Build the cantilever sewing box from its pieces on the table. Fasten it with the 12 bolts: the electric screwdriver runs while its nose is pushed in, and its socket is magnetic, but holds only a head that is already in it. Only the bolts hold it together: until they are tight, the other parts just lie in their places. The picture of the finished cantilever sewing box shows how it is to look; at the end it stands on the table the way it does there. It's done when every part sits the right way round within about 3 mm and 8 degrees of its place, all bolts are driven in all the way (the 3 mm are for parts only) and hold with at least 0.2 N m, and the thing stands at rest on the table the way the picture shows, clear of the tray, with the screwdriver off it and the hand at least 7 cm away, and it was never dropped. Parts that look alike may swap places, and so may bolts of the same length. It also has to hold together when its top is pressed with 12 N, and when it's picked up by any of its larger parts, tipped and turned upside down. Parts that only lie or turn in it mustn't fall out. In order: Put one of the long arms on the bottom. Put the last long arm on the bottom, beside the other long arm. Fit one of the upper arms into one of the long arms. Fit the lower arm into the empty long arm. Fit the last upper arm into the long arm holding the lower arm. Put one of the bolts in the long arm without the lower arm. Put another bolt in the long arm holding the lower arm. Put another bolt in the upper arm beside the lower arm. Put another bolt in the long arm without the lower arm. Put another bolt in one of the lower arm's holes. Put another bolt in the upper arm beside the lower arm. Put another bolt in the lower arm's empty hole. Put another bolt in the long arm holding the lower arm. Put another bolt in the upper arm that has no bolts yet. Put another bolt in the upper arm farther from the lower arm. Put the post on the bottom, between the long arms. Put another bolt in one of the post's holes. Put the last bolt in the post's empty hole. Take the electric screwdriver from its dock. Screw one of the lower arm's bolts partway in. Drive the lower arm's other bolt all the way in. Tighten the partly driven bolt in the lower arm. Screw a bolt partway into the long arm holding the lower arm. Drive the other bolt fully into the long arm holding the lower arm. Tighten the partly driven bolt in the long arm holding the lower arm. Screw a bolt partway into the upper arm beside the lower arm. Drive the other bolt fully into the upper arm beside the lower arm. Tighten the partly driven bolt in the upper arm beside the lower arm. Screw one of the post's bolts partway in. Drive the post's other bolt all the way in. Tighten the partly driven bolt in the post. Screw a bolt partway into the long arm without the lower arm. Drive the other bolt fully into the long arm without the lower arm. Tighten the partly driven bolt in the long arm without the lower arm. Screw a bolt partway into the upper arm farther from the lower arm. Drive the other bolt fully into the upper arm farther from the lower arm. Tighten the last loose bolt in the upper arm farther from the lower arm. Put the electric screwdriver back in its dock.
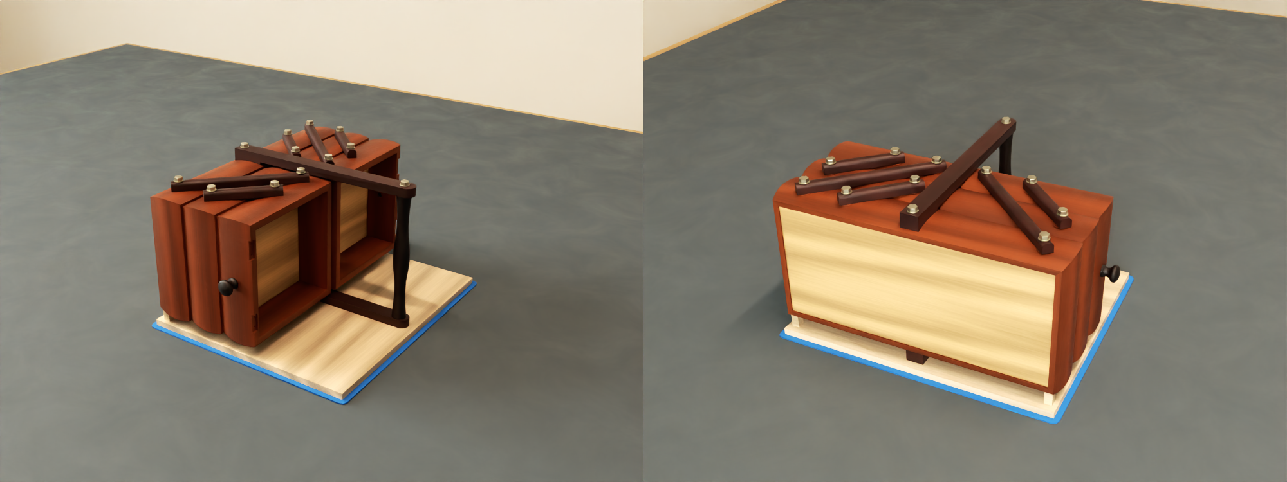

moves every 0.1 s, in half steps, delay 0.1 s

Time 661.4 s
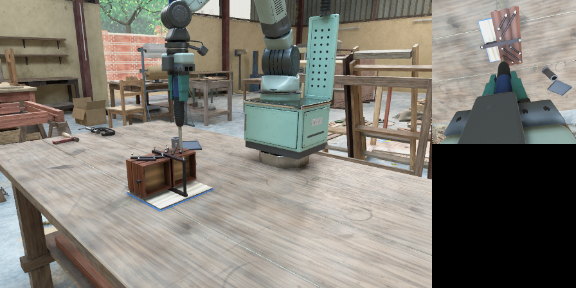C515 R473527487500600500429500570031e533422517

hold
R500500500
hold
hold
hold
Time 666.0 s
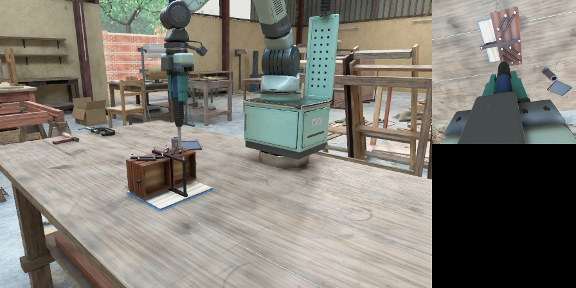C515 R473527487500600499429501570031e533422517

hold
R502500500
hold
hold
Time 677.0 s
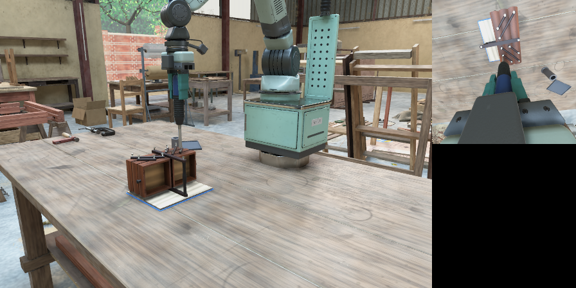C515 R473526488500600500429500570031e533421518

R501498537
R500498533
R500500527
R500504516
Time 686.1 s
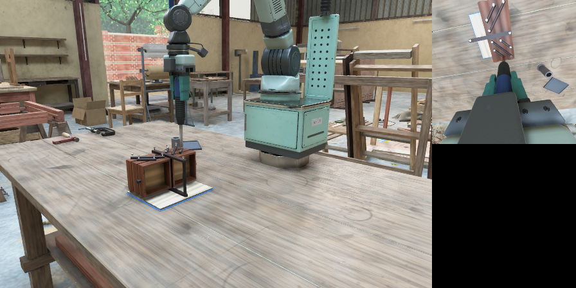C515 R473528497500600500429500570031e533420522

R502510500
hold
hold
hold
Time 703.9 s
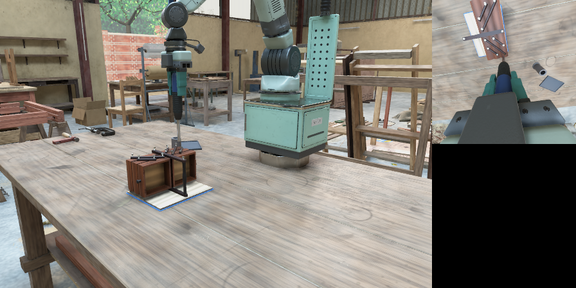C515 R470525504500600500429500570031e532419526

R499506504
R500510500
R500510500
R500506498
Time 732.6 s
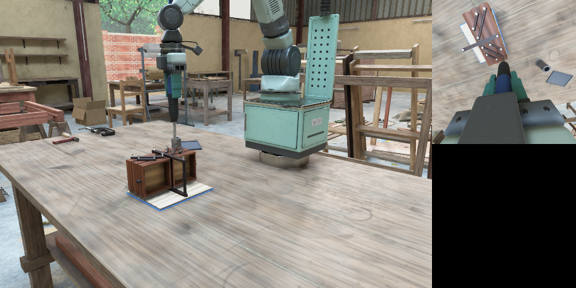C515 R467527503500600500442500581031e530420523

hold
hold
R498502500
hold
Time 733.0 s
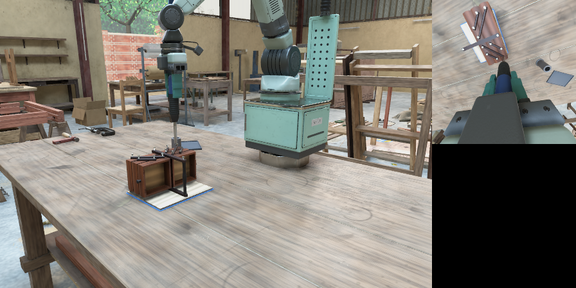C515 R467527503500600499442501581031e530420524

hold
hold
hold
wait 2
R500500500500498502500
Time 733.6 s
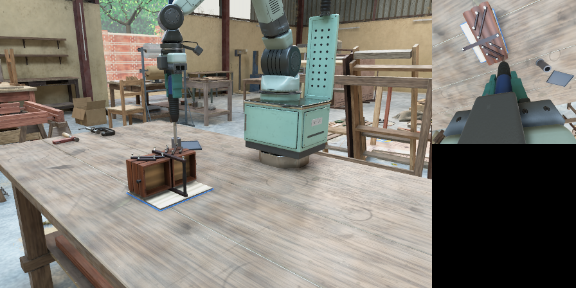C515 R467527503500600499442501581031e530420524

R500494500500494502500
R502488500500488502500
R500488500500480500500
R496492501500478500500
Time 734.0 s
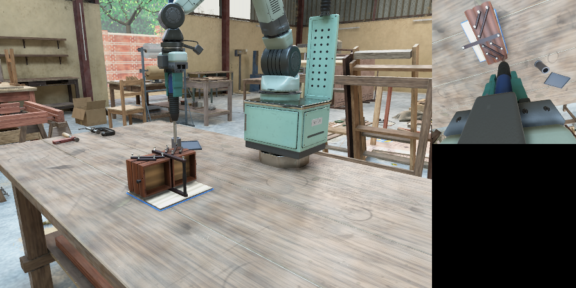C515 R468525503499600500437500577031e531420524

R488496503500484500500
R484496504500490500500
R484498504
R488498501
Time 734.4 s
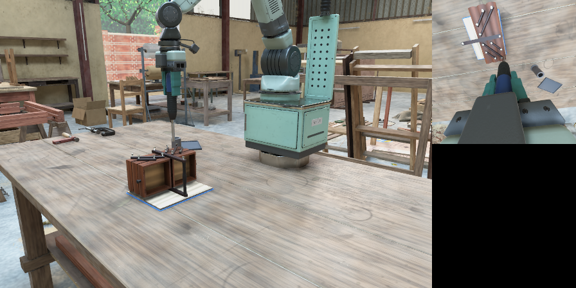C515 R465525503500600500429500570031e529420525

R494498499
hold
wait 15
R502498500
R512498497
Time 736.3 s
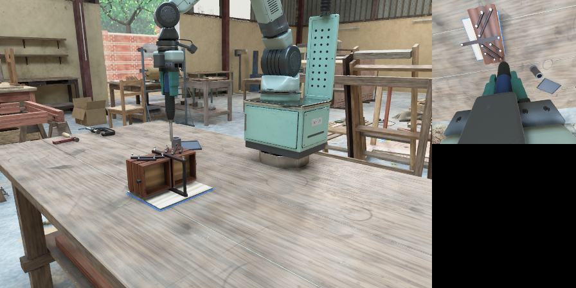C515 R464525504500600500429500570031e528421525

R521498495
R525500494
R523500494
R519498493
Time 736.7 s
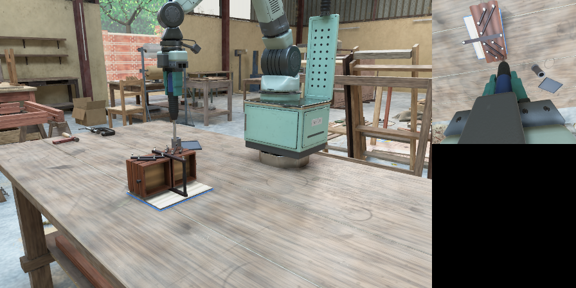C515 R468525503500600500429500570031e531419525

R514498497
R506504499
R502508500
R500510500
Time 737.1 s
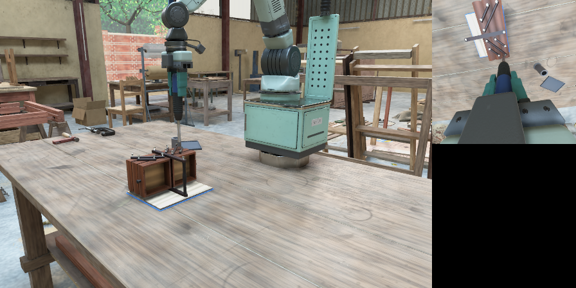C515 R471526502500600500429500570031e532419526

R500508500
R498504500
R495500503
R493498504
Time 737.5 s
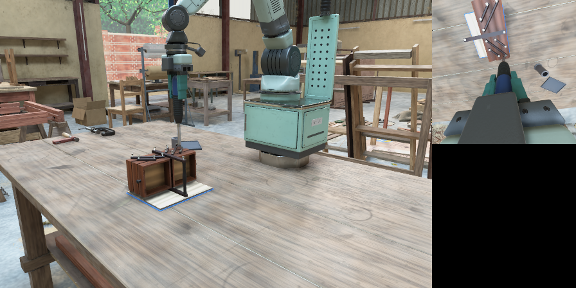C515 R470528502500600500429500570031e531419525

R492498502
hold
R498496500
R502492500
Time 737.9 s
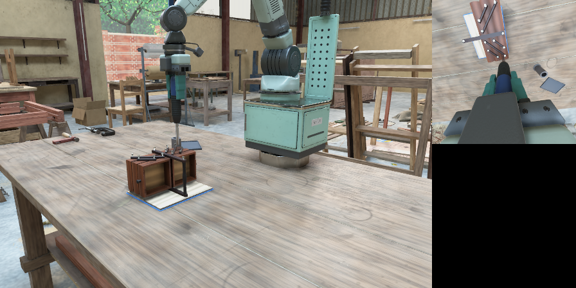C515 R469528502500600500429500570031e530420525

R502488500
R502486500
R500488498
R496492491
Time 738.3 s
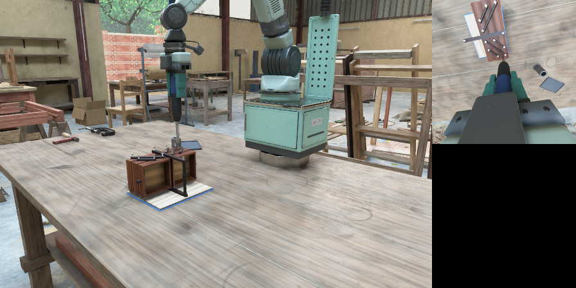C515 R469526502500600500429500570031e531419526

R492496485
R492498485
R493498489
hold
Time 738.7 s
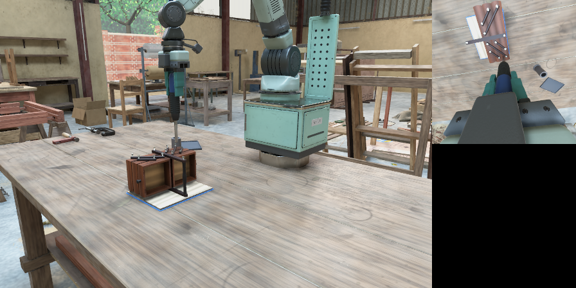C515 R468525500500600500429500570031e531420524

hold
hold
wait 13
R499498502
R498498507
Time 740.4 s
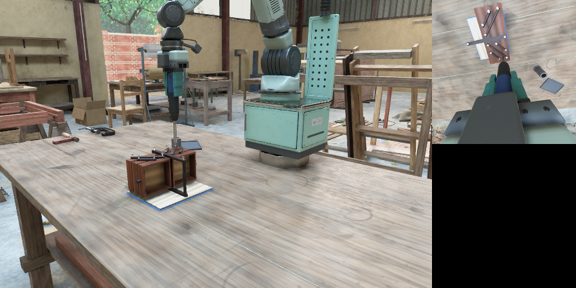C515 R468525499500600500429500570031e531420524

R498500509
R498500509
R498500507
R498500507
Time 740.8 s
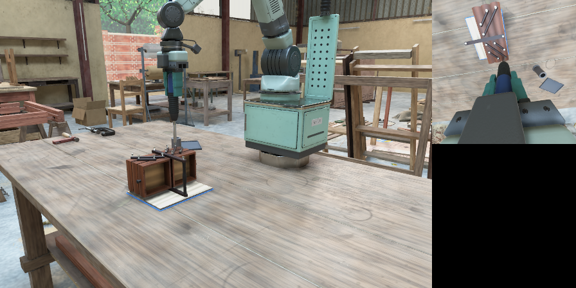C515 R467525501500600500429500570031e530420525

R499500506
R499500506
R499500504
R499500502
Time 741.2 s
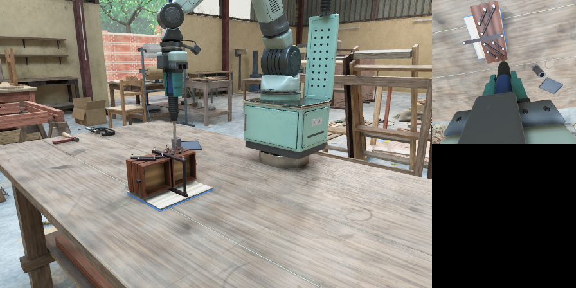C515 R467526502500600500429500570031e530420525

R500502500
hold
R500500500
R500500500
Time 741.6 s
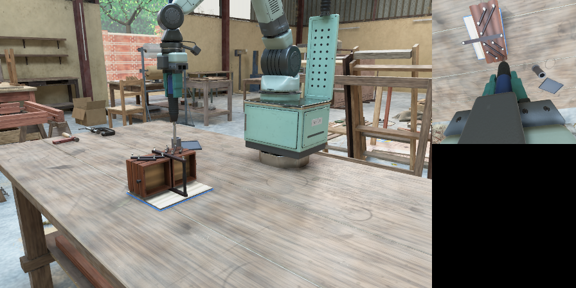C515 R467526502500600500429500570031e530420525

R500502500
hold
R498500500
R498502500
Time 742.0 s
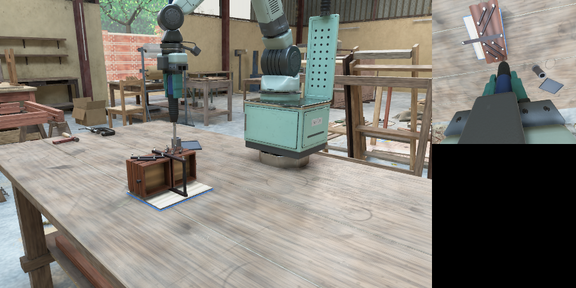C515 R467527502500600500429500570031e529420525

R500498500
hold
hold
hold
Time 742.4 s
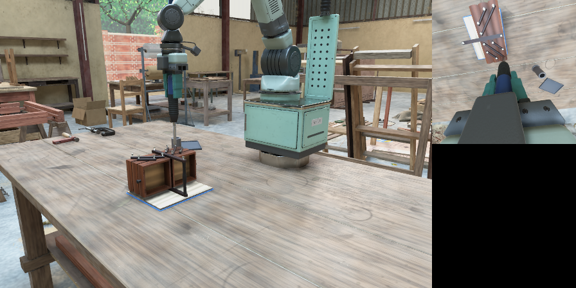C515 R467527502500600500429500570031e529420525

hold
hold
hold
hold
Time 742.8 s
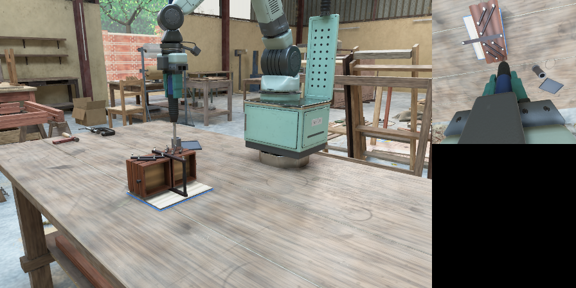C515 R467527502500600500429500570031e529420525

hold
hold
hold
hold
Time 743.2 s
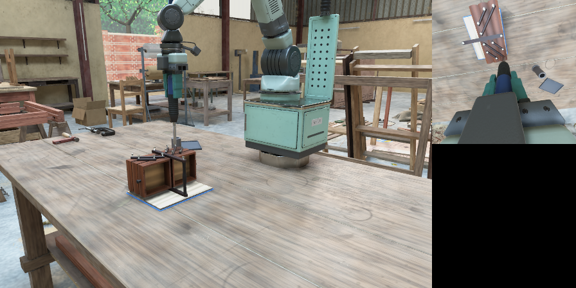C515 R467527502500600500429500570031e529420525

R500500500
hold
R500500500
hold
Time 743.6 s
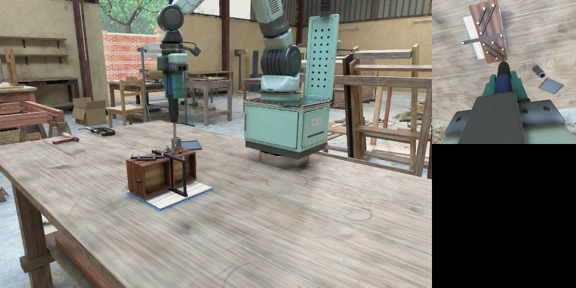C515 R467527502500600500429500570031e529420525

hold
hold
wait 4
R498498500
hold
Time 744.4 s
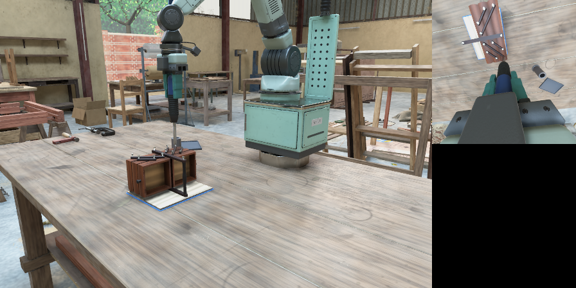C515 R467527502500600500429500570031e529420524

R500498502
hold
R502498501
hold
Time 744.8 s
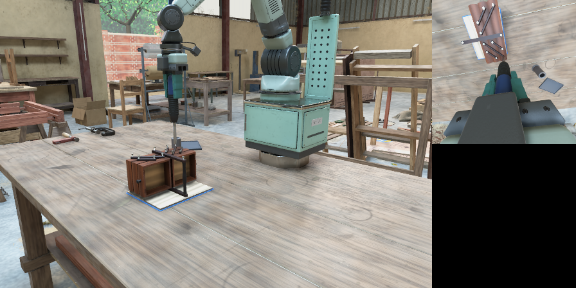C515 R467527503500600500429500570031e529420525

R500500500
hold
hold
hold
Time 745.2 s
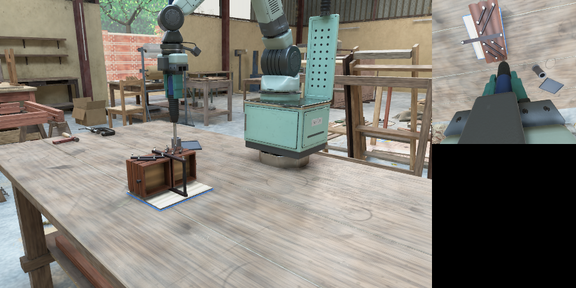C515 R467527503500600500429500570031e529420525

hold
hold
hold
hold
R500500500
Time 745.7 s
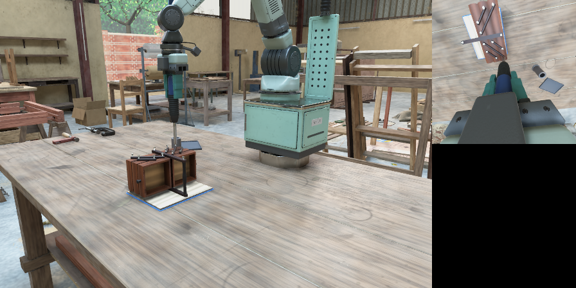C515 R467527503500600500429500570031e529420525

R500504500
R500506500
R500510500
R500510500
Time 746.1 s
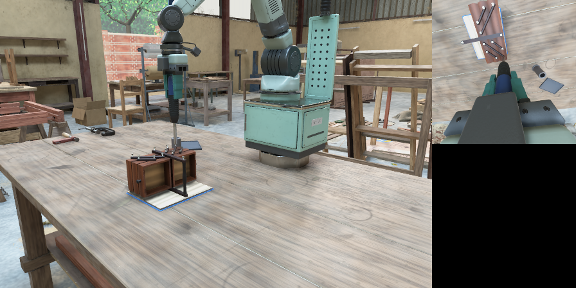C515 R467527503500600500429500570031e529420525

hold
hold
hold
hold
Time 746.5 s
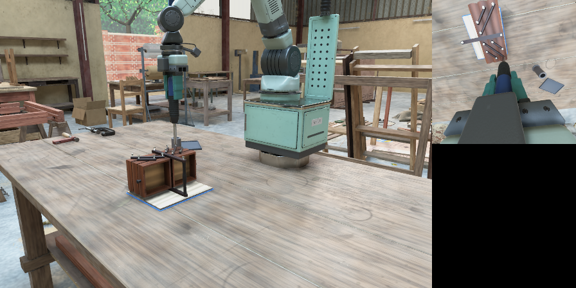C515 R467528503500600500429500570031e529421524

hold
hold
R500508500
hold
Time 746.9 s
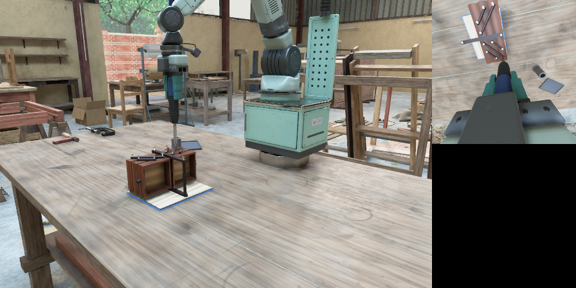C515 R467528503500600500429500570031e529421524

R500506500
hold
hold
hold
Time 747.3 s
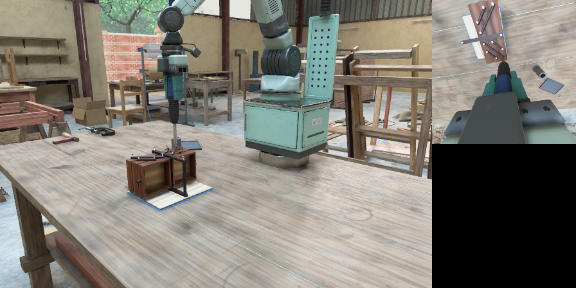C515 R467528503500600500429500570031e529421524

hold
hold
hold
R500504500
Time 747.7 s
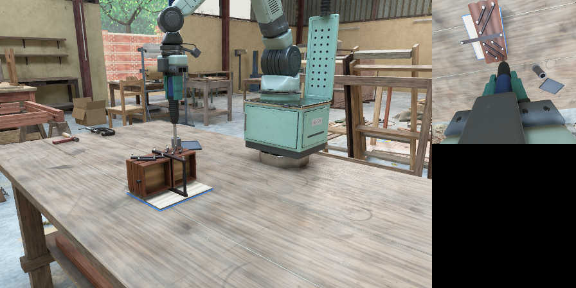C515 R467528503500600500429500570031e529421524

R500500500
R500498500
hold
hold
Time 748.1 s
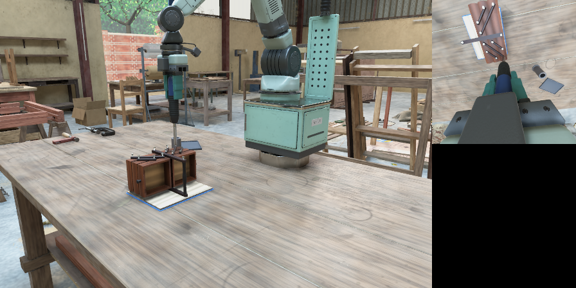C515 R467528503500600500429500570031e529420525

hold
hold
hold
hold
R500500500
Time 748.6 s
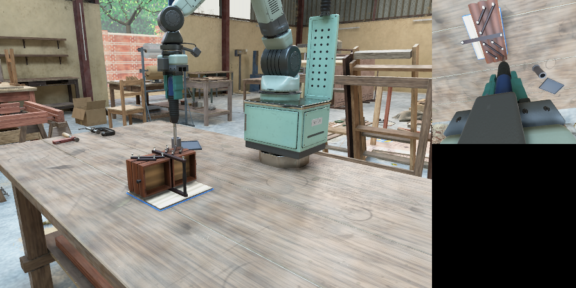C515 R467528503500600500429500570031e529420525

R500498500
R500494500
R500492500
hold
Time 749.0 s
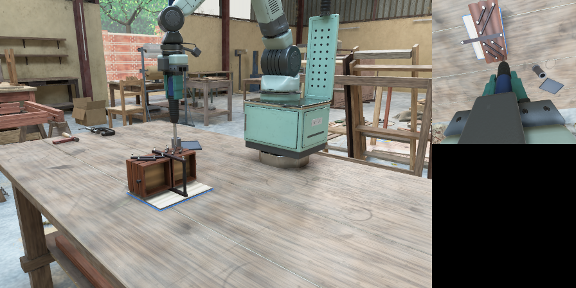C515 R467528503500600500429500570031e529420525

R498494500
hold
R500496500
hold
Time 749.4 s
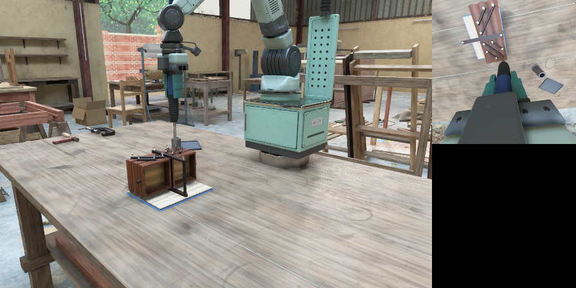C515 R467527503500600500429500570031e529420525

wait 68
R499496496
R502490489
R505488476
R505492460
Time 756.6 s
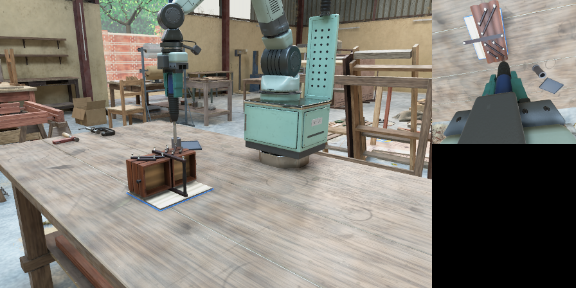C515 R467526501500600500429500570031e530420525

R508496449
R508498447
R509500451
R506500457
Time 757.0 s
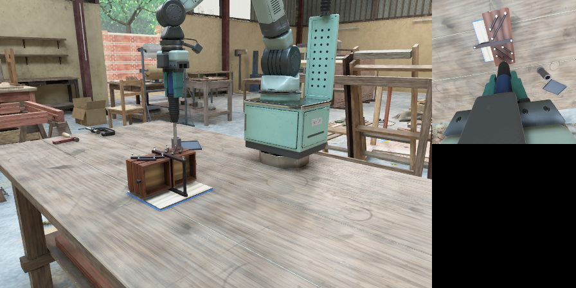C515 R469525491500600500429500570031e530421521

R506498464
R503498470
R505498476
R503498485
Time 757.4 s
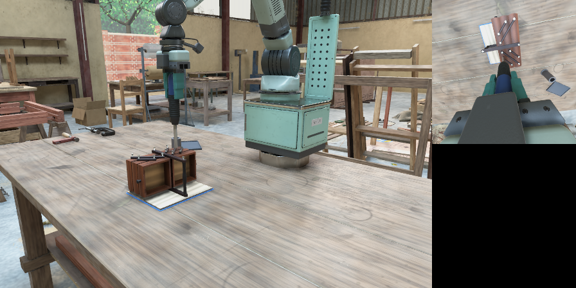C515 R470525484500600500429500570031e531423518

R502500489
R501504496
R500508498
R500508500
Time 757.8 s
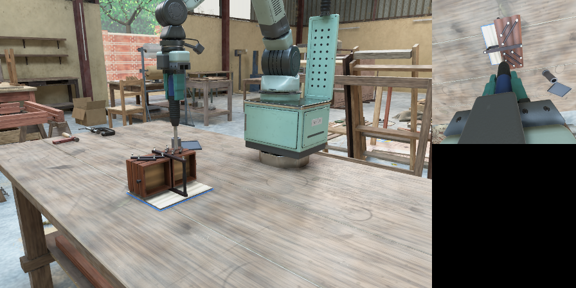C515 R470526482500600500429500570031e530424516

R498506500
R496502499
R496500499
R496498499
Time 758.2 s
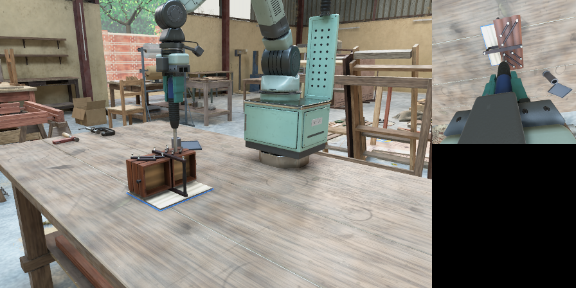C515 R470527482500600500429500570031e530424516

R496498499
hold
R500496500
R502492500
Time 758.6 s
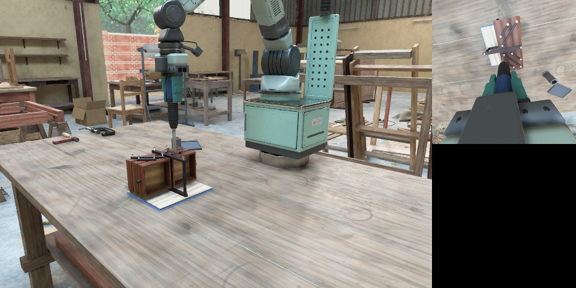C515 R469528482500600500429500570031e529425515

R502488501
R502486501
R500488498
R495492489
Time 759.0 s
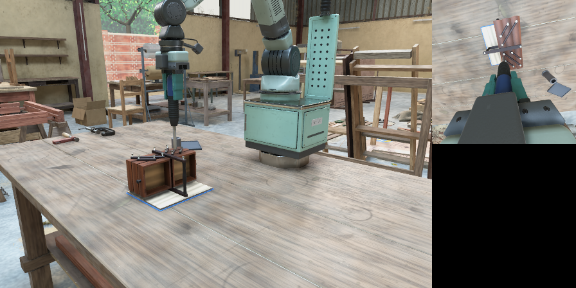C515 R470525482500600499429500570031e530424516

R494496483
R493498481
R494498485
R495498489
